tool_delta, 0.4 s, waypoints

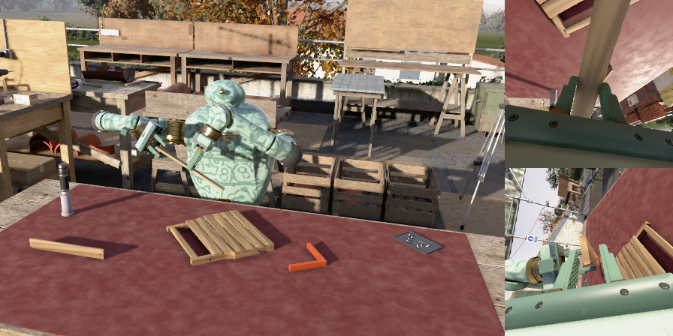R -299 504 1594, 61 23 -76, -50 85 -14, 32. L -194 548 1564, -50 86 -14, -11 -22 -97, 34. Base. Camera 826, 1 33 94, 100 -3 0

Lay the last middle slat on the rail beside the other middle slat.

R511510428500500500500 L515500523506509513467
